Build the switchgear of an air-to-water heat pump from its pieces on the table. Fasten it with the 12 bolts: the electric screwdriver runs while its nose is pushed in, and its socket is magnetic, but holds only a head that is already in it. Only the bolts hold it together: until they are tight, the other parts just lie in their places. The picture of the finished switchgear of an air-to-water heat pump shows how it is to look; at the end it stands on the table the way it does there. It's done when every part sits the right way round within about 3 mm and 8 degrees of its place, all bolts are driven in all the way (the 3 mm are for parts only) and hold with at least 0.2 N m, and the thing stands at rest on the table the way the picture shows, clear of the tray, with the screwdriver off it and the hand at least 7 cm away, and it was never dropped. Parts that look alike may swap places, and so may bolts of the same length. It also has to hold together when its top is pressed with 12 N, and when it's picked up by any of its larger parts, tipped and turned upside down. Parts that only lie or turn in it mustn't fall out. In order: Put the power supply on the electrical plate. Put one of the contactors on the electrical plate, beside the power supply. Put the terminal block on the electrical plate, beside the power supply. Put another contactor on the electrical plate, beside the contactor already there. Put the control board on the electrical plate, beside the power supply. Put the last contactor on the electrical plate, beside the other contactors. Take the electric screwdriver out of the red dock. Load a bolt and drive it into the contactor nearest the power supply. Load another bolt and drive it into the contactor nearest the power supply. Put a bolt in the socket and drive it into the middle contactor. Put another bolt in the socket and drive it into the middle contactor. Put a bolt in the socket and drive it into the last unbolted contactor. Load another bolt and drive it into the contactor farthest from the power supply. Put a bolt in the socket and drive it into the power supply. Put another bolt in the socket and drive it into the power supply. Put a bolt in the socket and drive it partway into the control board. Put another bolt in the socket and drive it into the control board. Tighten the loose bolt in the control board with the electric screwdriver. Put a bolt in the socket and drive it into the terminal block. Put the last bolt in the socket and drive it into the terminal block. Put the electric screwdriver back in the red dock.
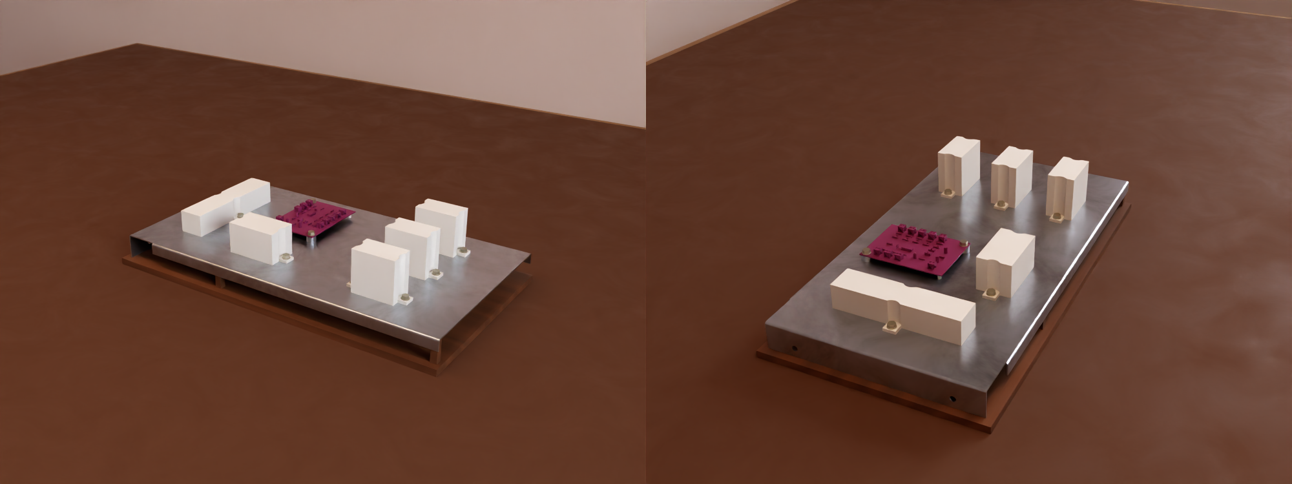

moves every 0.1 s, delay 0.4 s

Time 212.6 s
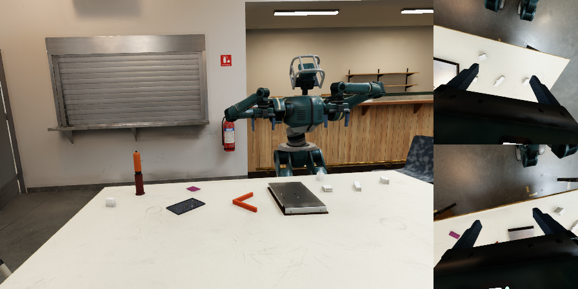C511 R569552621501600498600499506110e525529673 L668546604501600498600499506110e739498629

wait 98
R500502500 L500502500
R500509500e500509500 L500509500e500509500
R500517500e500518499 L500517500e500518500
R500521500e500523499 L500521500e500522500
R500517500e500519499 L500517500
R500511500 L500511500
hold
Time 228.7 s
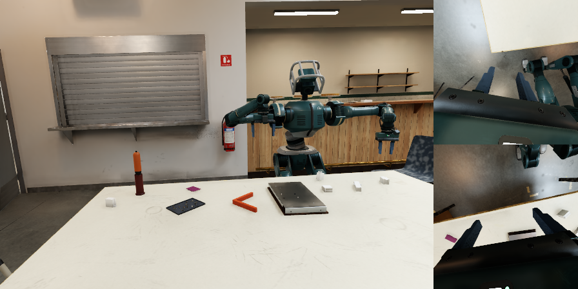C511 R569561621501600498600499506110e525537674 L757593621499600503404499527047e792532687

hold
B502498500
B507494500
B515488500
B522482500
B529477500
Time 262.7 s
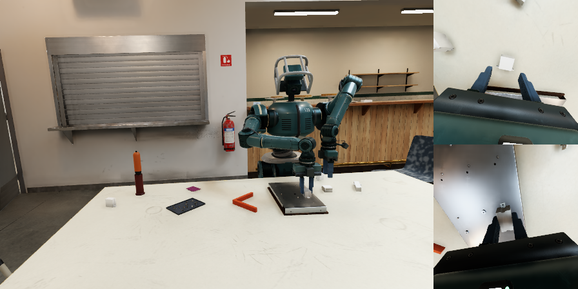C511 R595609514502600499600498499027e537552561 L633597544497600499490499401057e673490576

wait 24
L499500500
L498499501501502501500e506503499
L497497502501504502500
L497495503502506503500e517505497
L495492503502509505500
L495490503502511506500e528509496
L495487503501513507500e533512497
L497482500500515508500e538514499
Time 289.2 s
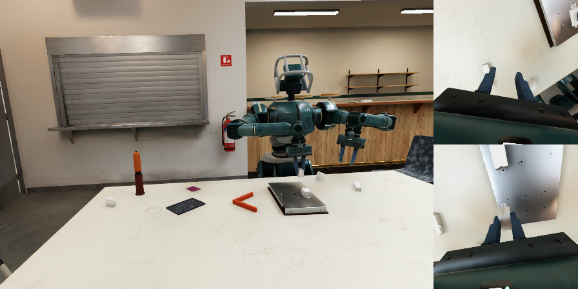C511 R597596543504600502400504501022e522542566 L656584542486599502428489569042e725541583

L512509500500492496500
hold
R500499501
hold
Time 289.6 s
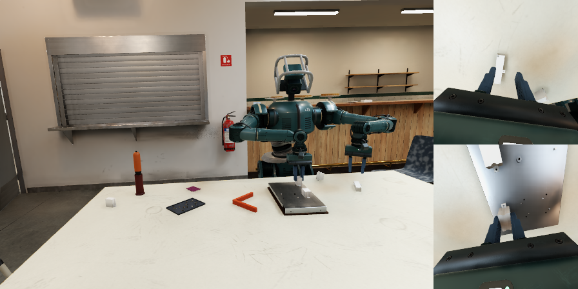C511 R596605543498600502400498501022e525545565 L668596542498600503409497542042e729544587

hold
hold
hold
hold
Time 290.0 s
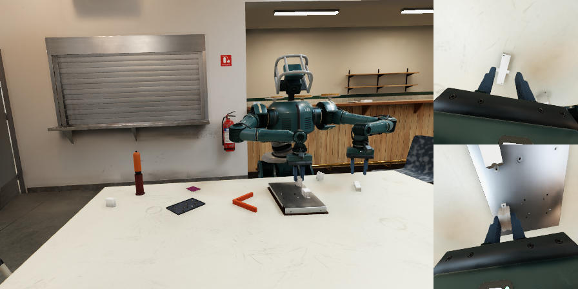C511 R596605543499600502400499501022e525546565 L670597542500600503408499538042e730545588

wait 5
R500502500499500500500
R501504501
R501505502498499500500
R501505502
R500505501
R500504500
R501503500
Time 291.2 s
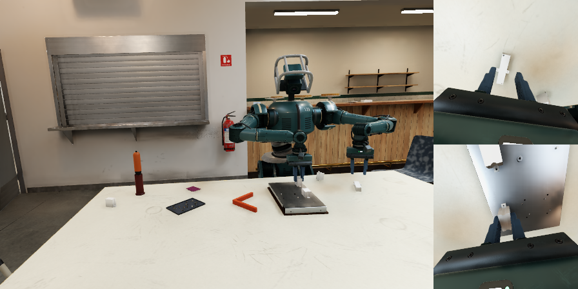C511 R596606543499600502400499501022e525546565 L670597542500600503408499538042e730545588

R502503501
R501503501
R500503502
R499503502
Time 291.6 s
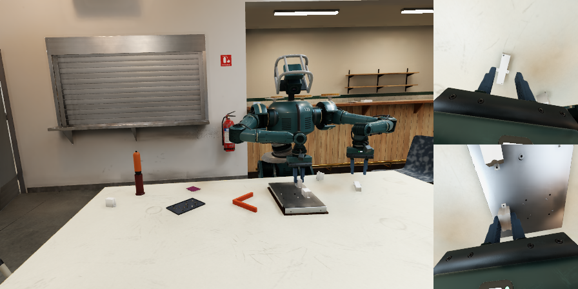C511 R597607543499600500400499500022e525547565 L670597542500600503408499538042e730545588

R499503500
hold
R500503499
hold
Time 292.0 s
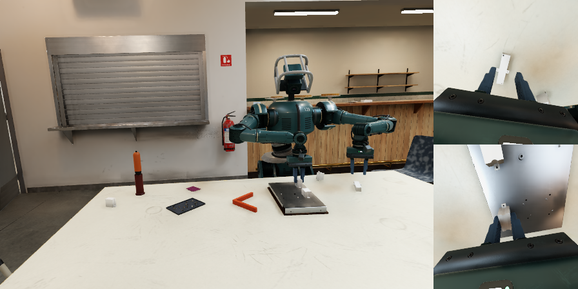C511 R597607544499600500400499500022e525547565 L670597542500600503408499538042e730545588

R500504500
hold
R500504501
hold
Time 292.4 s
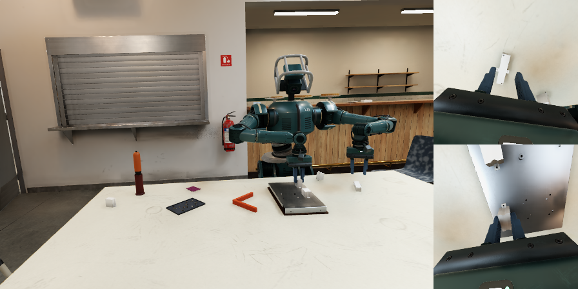C511 R597607543499600500400499500022e525547565 L670597542500600503408499538042e730545588

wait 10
R499504501
hold
R498505501
R499504500
hold
R501505500
R501505501
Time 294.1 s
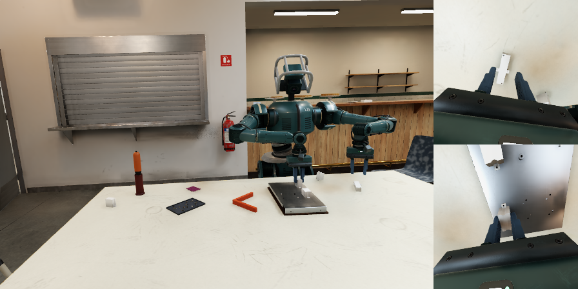C511 R597607543499600500400499500022e524547565 L670597542500600503408499538042e730545588

R501504502
R500505502
hold
R499506501
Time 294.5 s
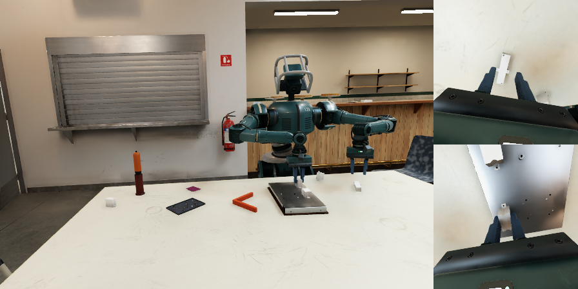C511 R597607543499600500400499500022e525547565 L670597542500600503408499538042e730545588

hold
hold
hold
hold
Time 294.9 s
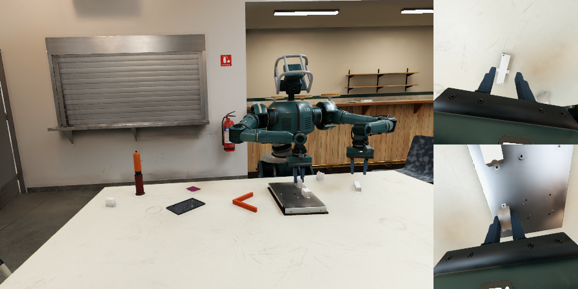C511 R597607544499600500400499500022e525547565 L670597542500600503408499538042e730545588

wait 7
R500505502
R500505501
R500505500
R501505500
R502505501
R501506503500501500500
R500506504
R499506503
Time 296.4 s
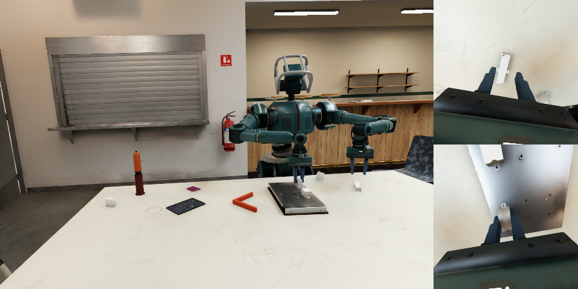C511 R597607543499600500400499500022e525547565 L670597542500600503408499538042e730545588

R498505502501500500500
R498506501
R499506501
R500507501
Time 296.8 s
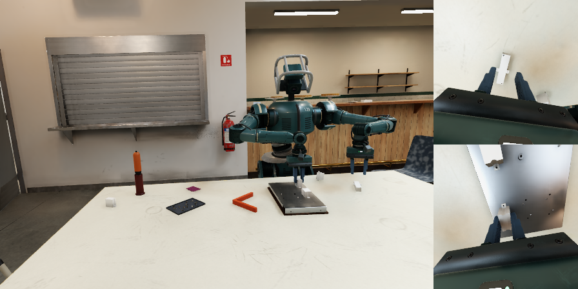C511 R597607544499600500400499501022e525547565 L670597542500600503408499538042e730545588

hold
hold
hold
hold
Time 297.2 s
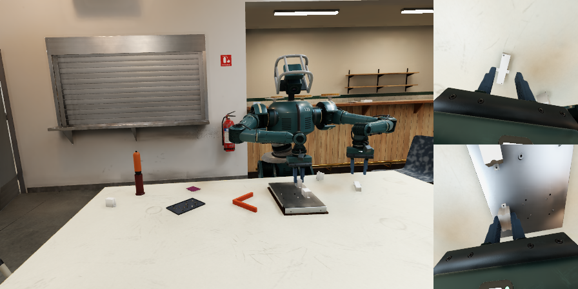C511 R597607543499600500400499501022e524547565 L670597542500600503408499538042e730545588

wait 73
R499506501500500500514 L500502500
R499506501500500500511 L500510499
R500504500 L501519498
L502527497
R500499500 L502531496
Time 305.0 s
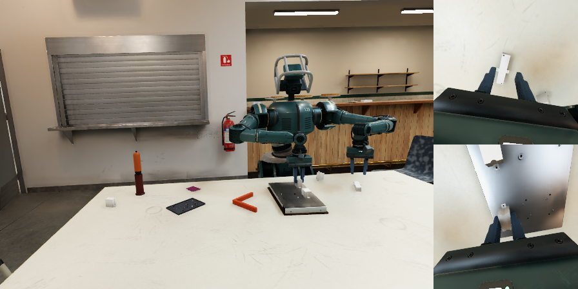C511 R597607543499600501400499501022e525547565 L670597542500600503408499538042e730545588

R500493500 L501529497
R500487500 L500523498
R500481500 L500516500
R500478501 L500510501
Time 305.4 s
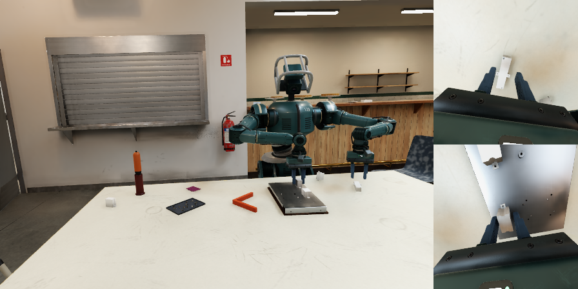C511 R596609544499600501400499501033e524548565 L671604542500600503408499538042e730548588

R500473500 L500505500
R500471499 L500502500500500500472
R500476499
R500484500
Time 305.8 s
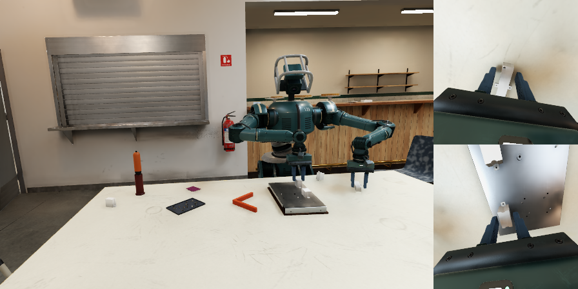C511 R596604544499600501400499501033e524546565 L671614541500600503408499538042e728552588

R501491500
hold
hold
hold
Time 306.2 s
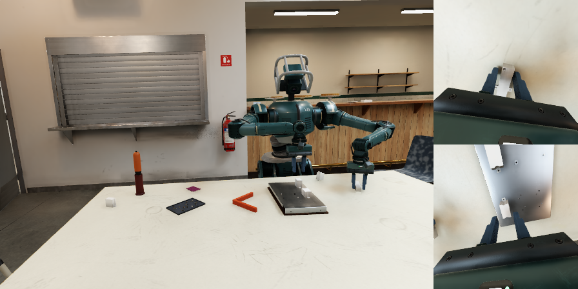C511 R596593544499600500400499501033e524541564 L671615541500600503408499538028e728552588

L500500500500500500490
L500499500
R500502500 L500491500
R500502500500500501500 L500480500
L499468499500500501500
R500500500500499499510 L497460499500500504500
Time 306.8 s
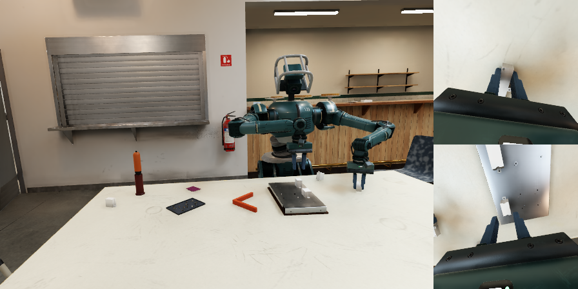C511 R596591544499600501400499501033e524540564 L671615541500600503408499539021e728552588

R502498500500497492500 L488458498500500511500
R505496500500494484500 L477460498499501520500
R508493499500490474500 L468468498499502529500
R511490499499488467500 L464474498498502535500
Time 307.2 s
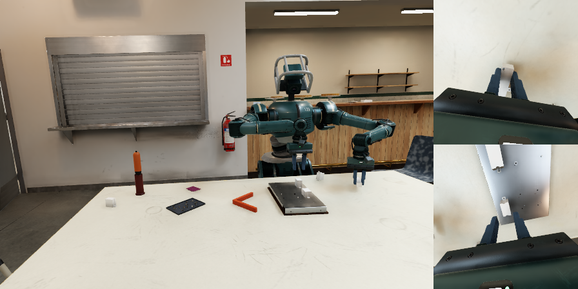C511 R597591544498600501400498501033e525540564 L670608541500600503408499539021e729550588

R511487498497487463500 L461476496498501538500
R510486498495488461500 L459476496497501539500e506517514
R510485498493489460500 L459476496497501539500
R510484498492490461500 L461475496497501539500
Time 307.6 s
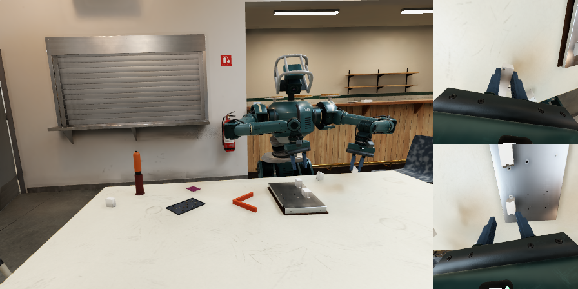C511 R599590544520598502402520492043e517543569 L662592540473596502412475540021e732547591

R509483498491491462500 L463475495497501539500
R509482497490493462500 L465475494497500538500
R510482497489495463500 L468477495497500534500
R512483498489496465500 L471480496497500530500
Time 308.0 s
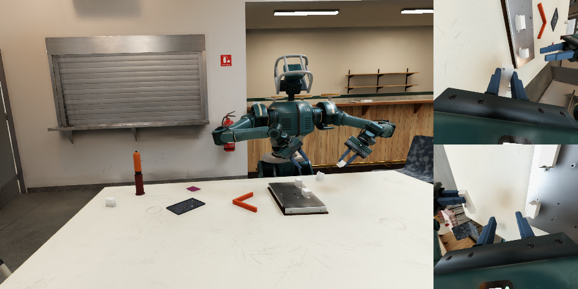C511 R604584543568573505430567474043e503553583 L646582538426568499439434544021e735554597

R515487499492498474500 L475486497498500521500
R516492500496500485500 L480493498499500511500
R511496501498500493500 L488497500500500504500
L496500500
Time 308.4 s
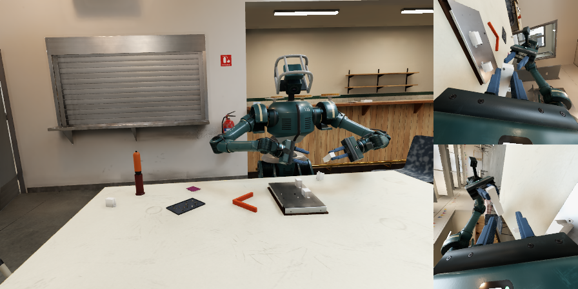C511 R608576542596528506477588457043e502567593 L632572536402520498481414548021e729570599

hold
hold
hold
hold
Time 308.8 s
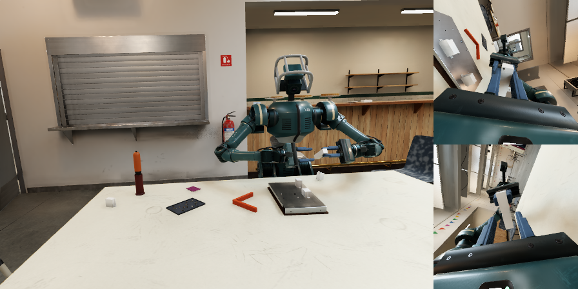C511 R613572542600503506501587450043e508578595 L623569535400500497499413550021e721579598

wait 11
R505500499
R512500499501499499500
R516500500
R517501501500499500500
R515501501
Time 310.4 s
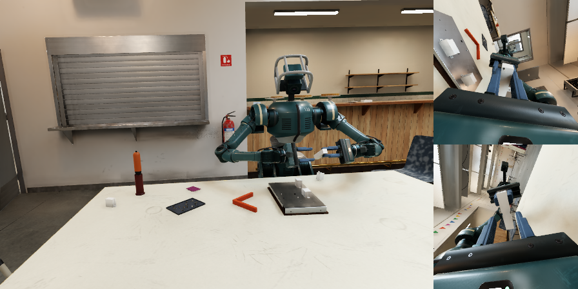C511 R613572542600502507501587450043e508578595 L623569535400500497499413549021e721579598

R511500500
R506499500
hold
R501500500
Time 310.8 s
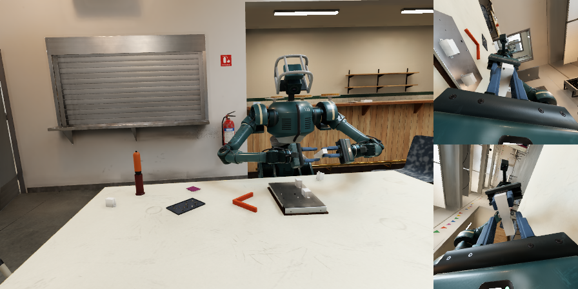C511 R620572542600502508503587451043e512579592 L623569535400500497499413549021e721579598

R500500500500500500472
R500500500
hold
hold
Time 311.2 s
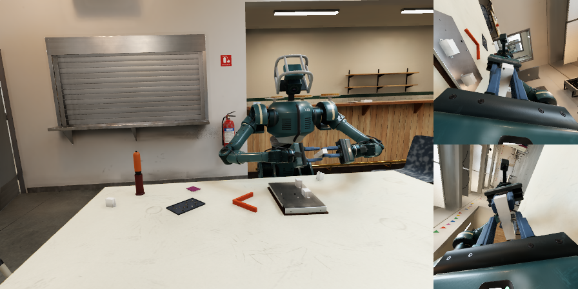C511 R622572542600502508502587451043e513580590 L623569535400500497499413549021e721579598

hold
hold
hold
R500500500500500500490
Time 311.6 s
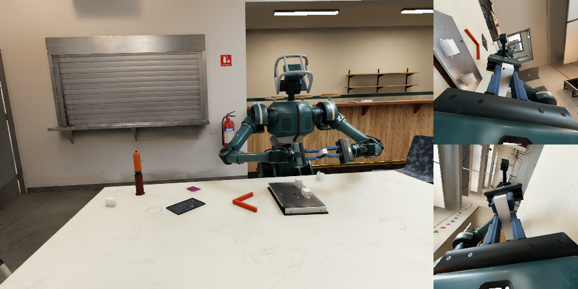C511 R622572542600502508502587451023e513580590 L623569535400500497499413549021e721579598

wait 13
L500500500500500500515
hold
hold
hold
hold
hold
R497500500 L503500500
